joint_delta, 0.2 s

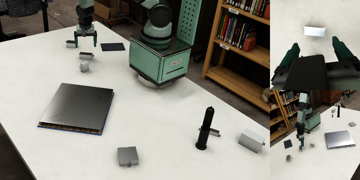R joints 33 45 -24 123 33 13 34, 213 -380 867, -9 -15 -98, -89 45 1, 94. Camera 1040 1032 1687, -54 -62 -57, -78 62 7

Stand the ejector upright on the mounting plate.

R483549469471547513576500
